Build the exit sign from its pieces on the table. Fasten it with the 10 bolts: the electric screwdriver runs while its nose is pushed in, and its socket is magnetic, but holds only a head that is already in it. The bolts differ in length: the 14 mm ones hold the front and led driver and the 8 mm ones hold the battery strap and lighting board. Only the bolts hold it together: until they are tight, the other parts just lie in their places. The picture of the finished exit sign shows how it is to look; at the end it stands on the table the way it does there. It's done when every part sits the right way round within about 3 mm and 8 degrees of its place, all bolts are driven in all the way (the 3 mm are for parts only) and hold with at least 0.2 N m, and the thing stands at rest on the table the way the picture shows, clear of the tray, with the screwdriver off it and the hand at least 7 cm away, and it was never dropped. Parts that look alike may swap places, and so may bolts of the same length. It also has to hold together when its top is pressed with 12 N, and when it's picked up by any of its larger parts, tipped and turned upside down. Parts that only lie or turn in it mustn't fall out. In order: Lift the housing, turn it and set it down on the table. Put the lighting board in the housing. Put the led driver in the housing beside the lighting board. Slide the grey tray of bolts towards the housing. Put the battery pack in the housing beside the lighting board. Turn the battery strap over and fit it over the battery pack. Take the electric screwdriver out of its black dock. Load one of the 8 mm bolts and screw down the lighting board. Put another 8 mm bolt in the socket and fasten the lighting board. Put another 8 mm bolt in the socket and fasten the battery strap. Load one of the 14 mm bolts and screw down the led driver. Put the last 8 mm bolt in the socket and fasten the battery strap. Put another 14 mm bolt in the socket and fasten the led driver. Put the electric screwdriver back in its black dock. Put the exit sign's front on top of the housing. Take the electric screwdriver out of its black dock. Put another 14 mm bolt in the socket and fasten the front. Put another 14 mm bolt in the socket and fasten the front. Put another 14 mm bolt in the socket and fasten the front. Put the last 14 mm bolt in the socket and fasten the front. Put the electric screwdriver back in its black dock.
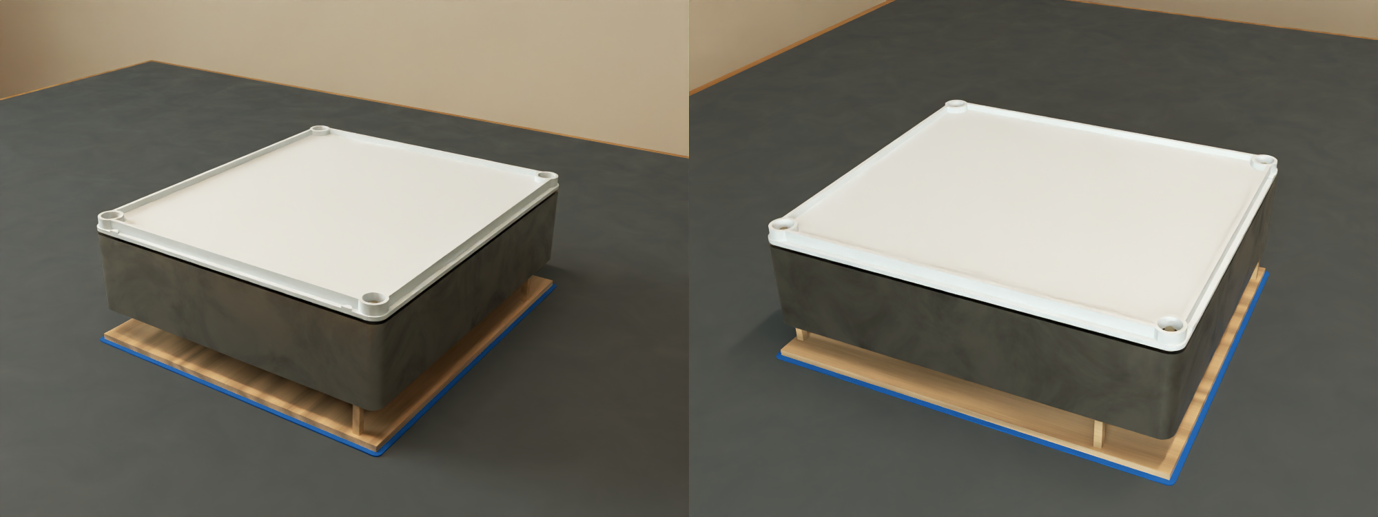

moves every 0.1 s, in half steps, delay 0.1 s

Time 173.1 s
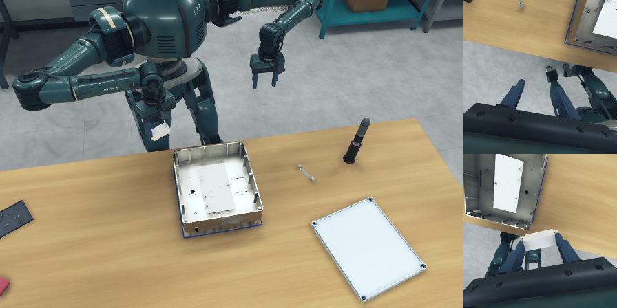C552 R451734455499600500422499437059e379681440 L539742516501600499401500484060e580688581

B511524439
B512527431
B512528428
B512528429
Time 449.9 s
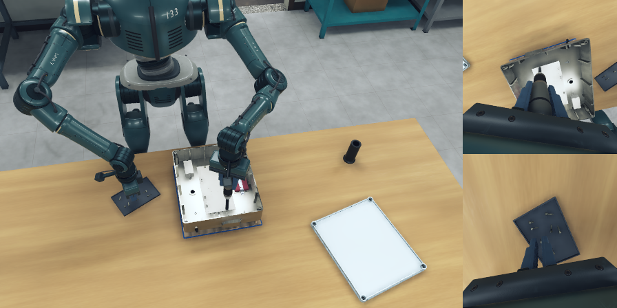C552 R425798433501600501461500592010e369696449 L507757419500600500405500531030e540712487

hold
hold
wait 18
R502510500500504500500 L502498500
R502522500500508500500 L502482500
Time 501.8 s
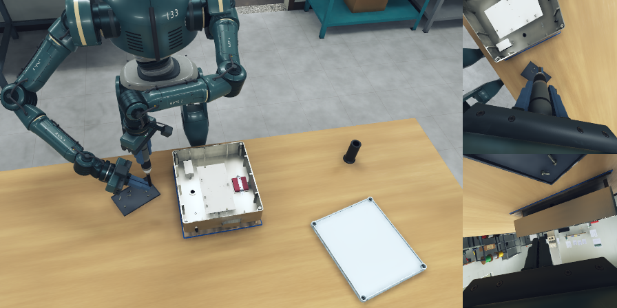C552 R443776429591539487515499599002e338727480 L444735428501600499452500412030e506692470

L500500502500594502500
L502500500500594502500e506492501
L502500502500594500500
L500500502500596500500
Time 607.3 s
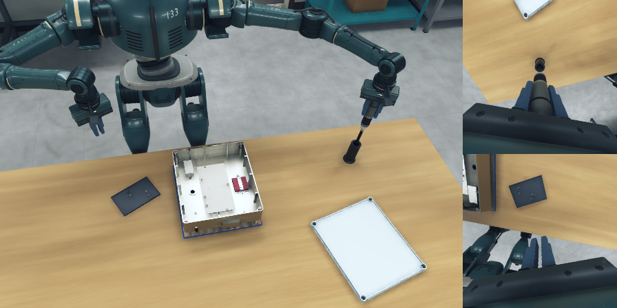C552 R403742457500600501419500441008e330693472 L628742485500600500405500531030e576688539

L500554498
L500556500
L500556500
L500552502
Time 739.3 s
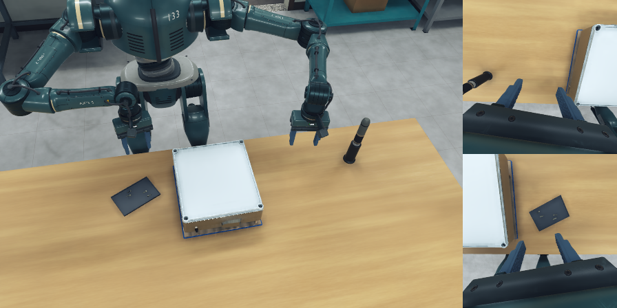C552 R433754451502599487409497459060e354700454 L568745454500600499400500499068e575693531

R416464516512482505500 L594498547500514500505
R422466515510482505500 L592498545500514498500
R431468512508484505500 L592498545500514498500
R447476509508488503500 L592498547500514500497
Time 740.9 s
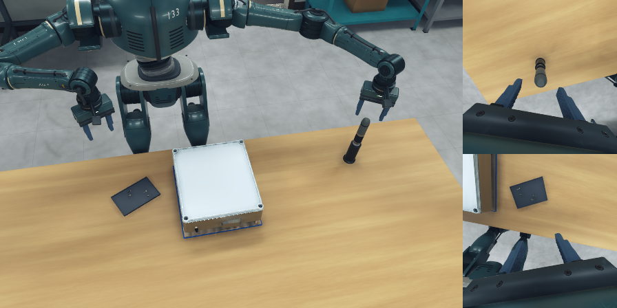C552 R404742456499600500420499440060e331691470 L629744485500600500405501531070e576690540

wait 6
L500506500500500500489
L498520498
L498534498500498500483
L498546498
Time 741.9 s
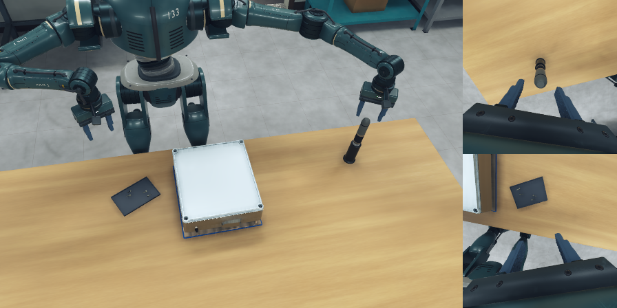C552 R404742456499600500420499440060e331691470 L629745485501600500405501531062e576690540

L498552500500500500494
L498554500
L500550500
L500546500
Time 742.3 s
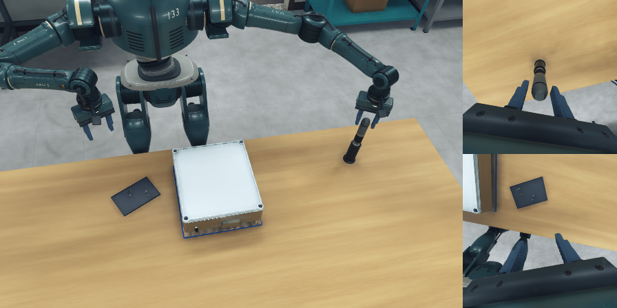C552 R404742456499600500420499440060e331691470 L628755485501600500405501531044e576693539

L500540500
L500532500
L500522498500500500503
hold
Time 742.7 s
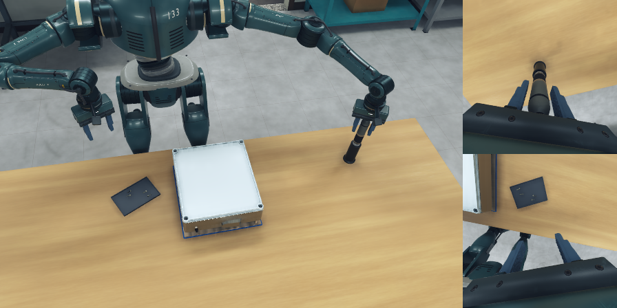C552 R404742456499600500420499440060e331691470 L628765485501600500405501531044e575696537

L500502500500500500495
L500500500500500500460
L500500500500500500460
L500500500500500500463
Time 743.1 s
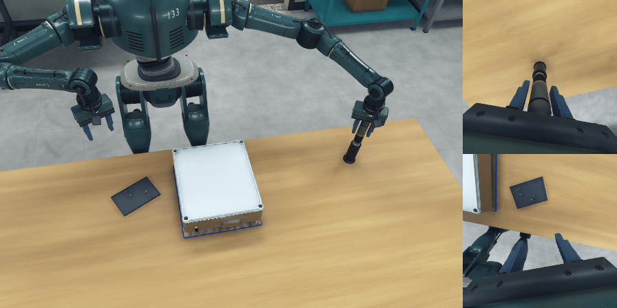C552 R404742456499600500420499440060e331691470 L628766485501600500405501531037e575697537

hold
hold
hold
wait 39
R500500500500500500490
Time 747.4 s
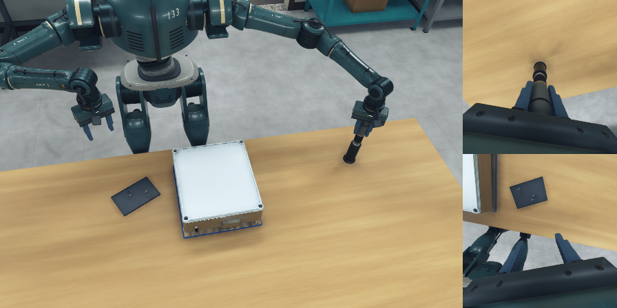C552 R404742456499600500420499440060e331691470 L628766485501600500405501531030e575697537

R506510497500492500500 L500490500
R515524491500480500482 L500474500
R521536488500470500500 L500450498
R523540486500464500482 L498428496
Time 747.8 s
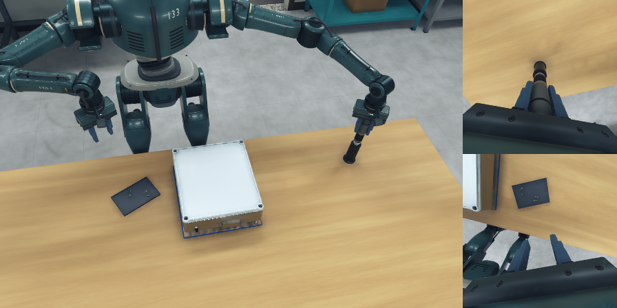C552 R407745455499600500426499433037e332692469 L628763485500600500405500531030e575696537

R527542486500460500500 L500412498
R530544485500458500483 L500404500
R534552481498452500500 L496402502
R540562478498444500495 L488402499
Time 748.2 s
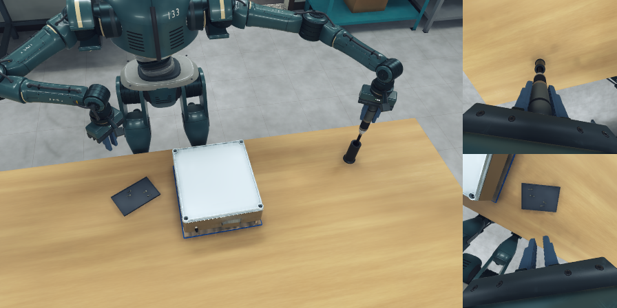C552 R412753452499600500445499416015e338696464 L628747485501600500405501531030e576691539

R546568476500438500500 L463426488
R548570476500434500500e551524473 L432460476
R548572476500432498500 L410486470
R549574474500432498500 L402496471
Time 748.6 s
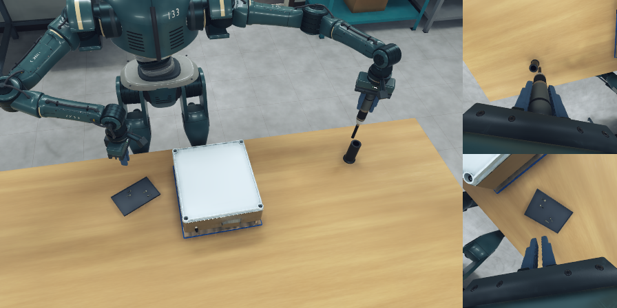C552 R423769447498600499493499400009e348703459 L618732481501600500405501531030e577688543

R548576476500432500500 L402500469
R550574477498432500500 L403500467
R550572479498436498500 L405500465e500496496
R546570478498438498500 L405498465
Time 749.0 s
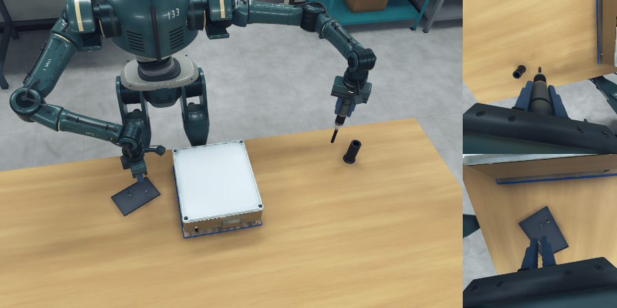C552 R432783442499600499536500407009e361709455 L600731476501600500405501531030e577688547

R534562483498454500500 L405498465
R519552490500474500500 L402502469
R506532497500490498500 L402500469
L404498469
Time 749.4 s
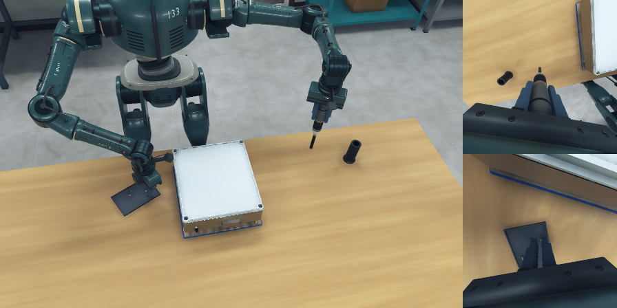C552 R440797439499600499565500424009e371714454 L578732468501600500405501531030e577688543

L404496469e496504461
L404496471
L402496469
R500502500 L403496467e489508441
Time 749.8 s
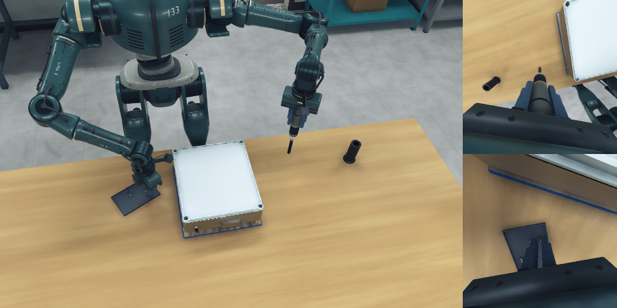C552 R440798439500600499566499424009e371714454 L557731462501600500405501530030e576689535

Re499502494 L403494465
L403494467
L402496469
L404500471
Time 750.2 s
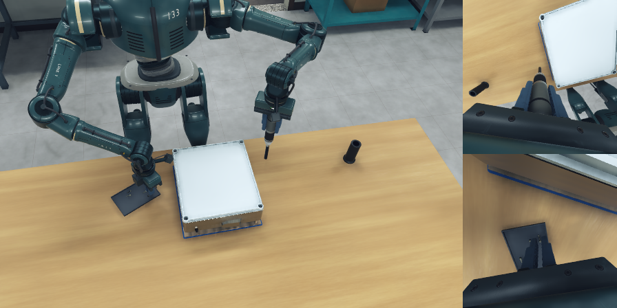C552 R440798439500600499565499424009e371715453 L536731454501600500405501531030e572691521

L404498469
L405496465
L407496465
L407498467500502502500e454488433
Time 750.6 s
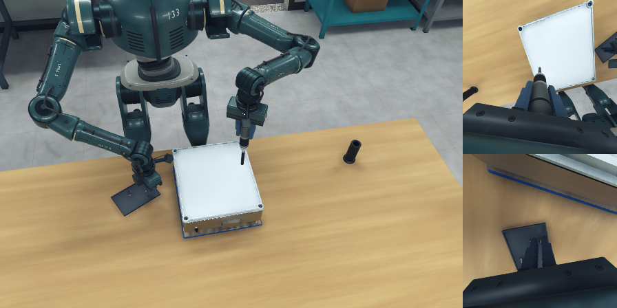C552 R440798439500600499565499424009e371715453 L516730447501600500405501530030e565693506

L406498471e452478437
L408494471
L408494473498500500500
L408496473
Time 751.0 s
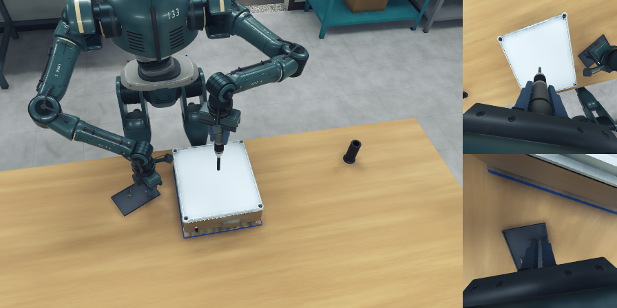C552 R440798439500600499565499424009e371715453 L496730441500600500405500531030e554691492

L410496473
L418496474
L438498478
L457500486
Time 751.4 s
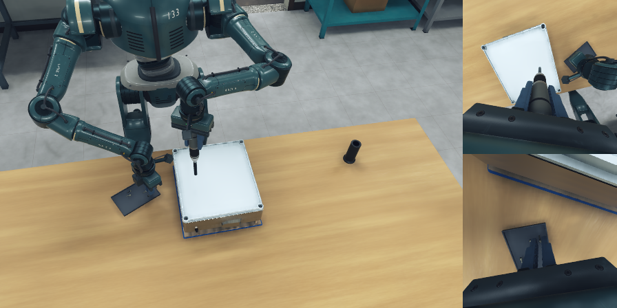C552 R440798439500600499565499424009e371715454 L480730436500600499405500531030e539690481

L479500492
L492498497
hold
hold
hold
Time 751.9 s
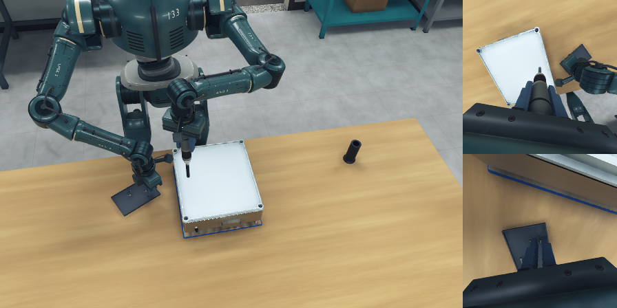C552 R440798439500600499565499424009e371715454 L474730434500600499405500531030e534690478

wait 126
R500508500500496502500
R500518502500492502500
R500522502500490500500
R500522502500492500500
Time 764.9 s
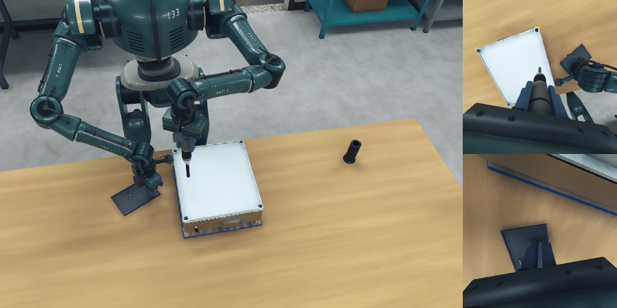C552 R440800439499600499568500427009e372715454 L474730434500600499405500531030e534690478

R500518502
R500512502
R500506500
hold
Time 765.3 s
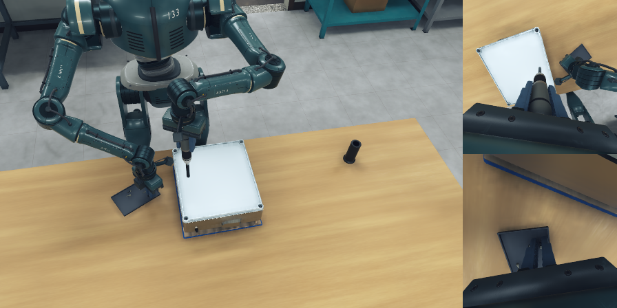C552 R440804439499600499570500429009e373717454 L474730434500600499405500531030e534690478

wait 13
R500500500500500500491
hold
hold
hold
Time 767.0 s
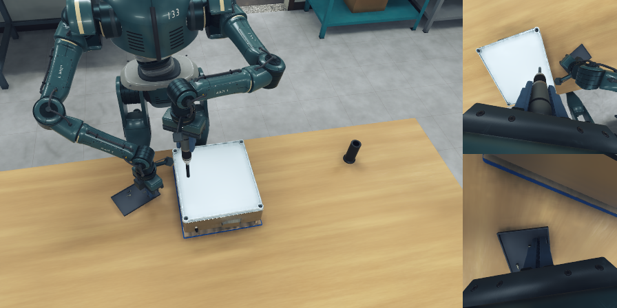C552 R440804439499600499570500429003e373717454 L474730434500600499405500531030e534690478

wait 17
R500498500
R500482500
R500466500500502498500
R502458500501514494500
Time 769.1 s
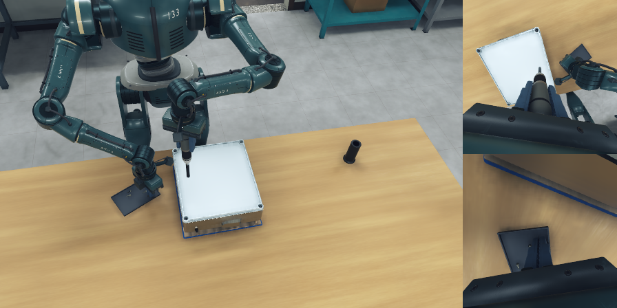C552 R440802439499600499570500429002e373717454 L474730434500600499405500531030e534690478

R504460500503532490500
R506470497504552482500
R507482495504566474500
R505492492507572472500
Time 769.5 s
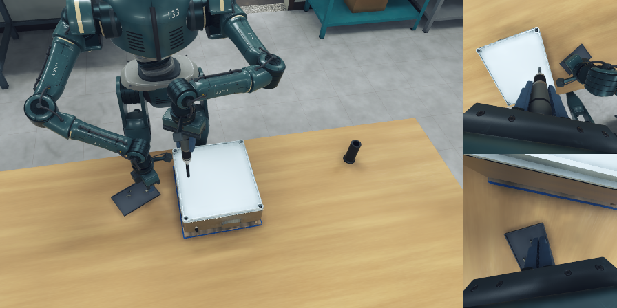C552 R441795439505600499558497418002e367715455 L474730434500600499405500531030e534690478

R503492492511574471500e454512524
R505490492515574471500
R505490494519574470500
R505490494521572470500
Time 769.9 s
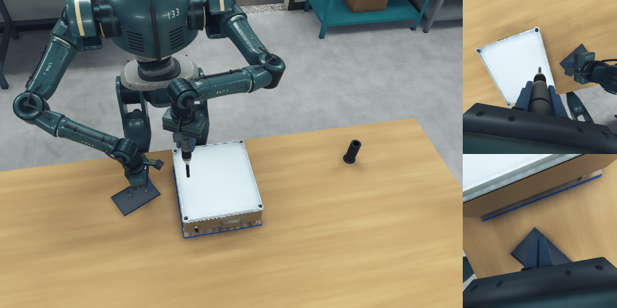C552 R441792437527596497500497400002e357718460 L474730434500600499405500531030e534690478

R505490492525570470500
R507488493529568469500
R505488492531566469500
R505488494535564467500e471510527
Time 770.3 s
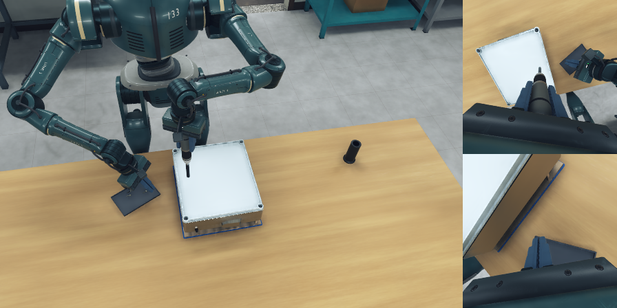C552 R442790435543590495457516411002e350722466 L474730434500600499405500531030e534690478

R505488494537562467500
R505486494541560468500
R505484494545558466500
R503486492547556466500
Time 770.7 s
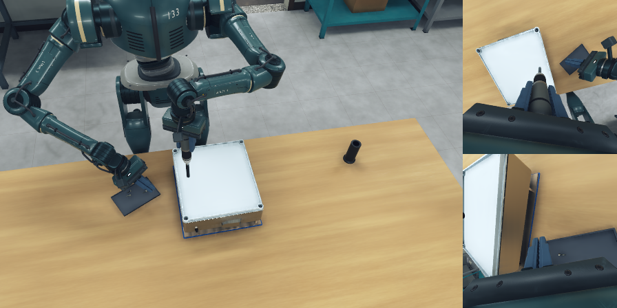C552 R443788434563578493429553453002e344724472 L474730434500600499405500531030e534690478

R503488492549552466500
R505486492552548465500
R503486492554546465500
R503486494557544465500
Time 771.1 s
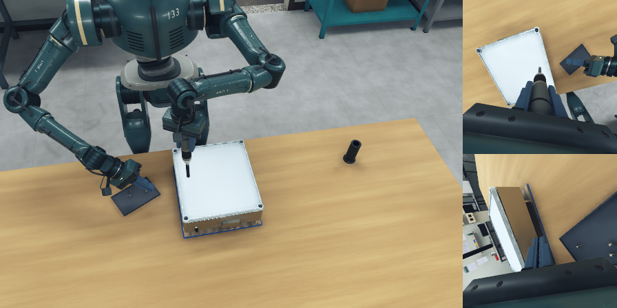C552 R444785433578562491438578505002e341728478 L474730434500600499405500531030e534690478

R503486494559540465500 L498498500
R503486494562536464500 L486498497500504500500
R501486494562534464500 L471498491500508500500
R501486494564530464500 L449498485500512500500e458490480
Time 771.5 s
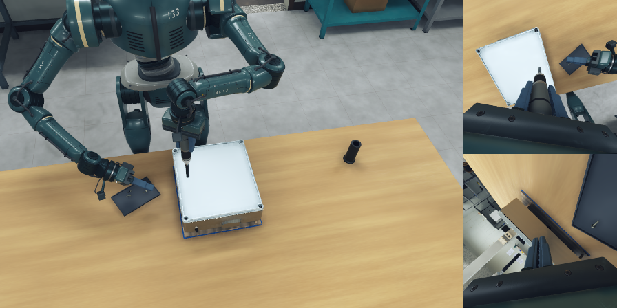C552 R444782432587547490463579549002e341733484 L474730434500600499405500531030e533690477

R501484494566526464500 L435498482500516500500
R503484492568522462500e517522516 L425498481500518500500
R501484492568518464500 L420498478498520500500
R501486494561514466500e524526522 L420498476498520500500
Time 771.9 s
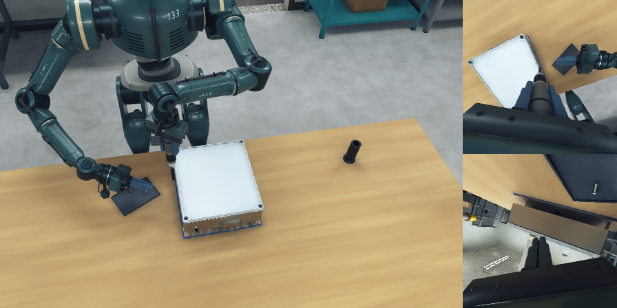C552 R444779431595528488496551586002e343739489 L463730431500600499409500541030e522688473

R498490496553512471500e523534528 L428502479500518500500
R500492496540508478500 L447510485500512500500
R500494496525506486500e513516513 L469518491498508500500
R500496498513504493500 L486514497
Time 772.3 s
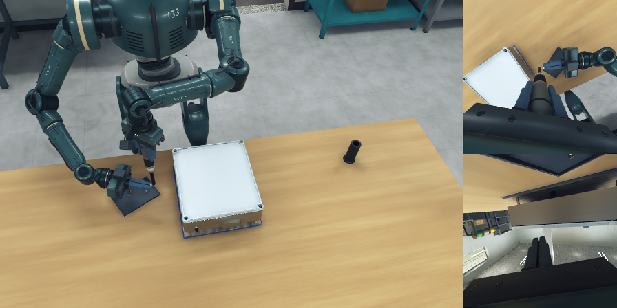C552 R444776429599509486513506599002e348744493 L446731426500600499415501553030e507687470

L496504500500502502500
hold
hold
hold
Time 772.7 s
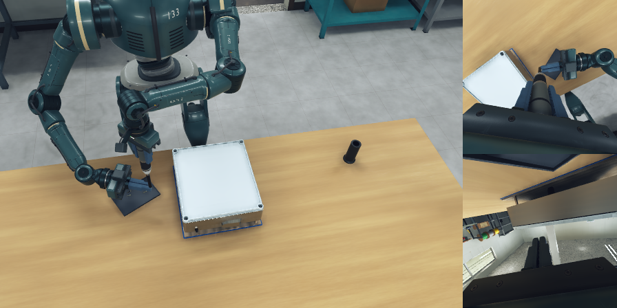C552 R444776429599507485515500599002e349745494 L444733426500600499417500555030e505688469

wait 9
L500498502
L499500506
L499502512
L497504512
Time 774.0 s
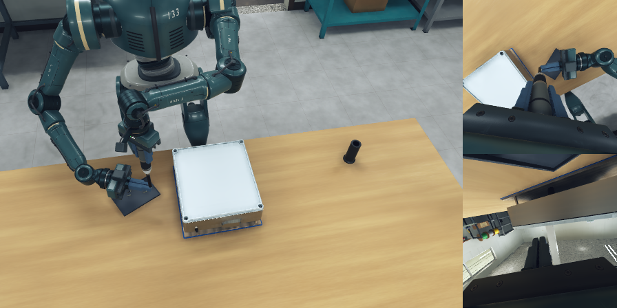C552 R444776429599507485515500599002e348745494 L444733426500600499416500555030e506688470

L497504510
R500498500
hold
hold
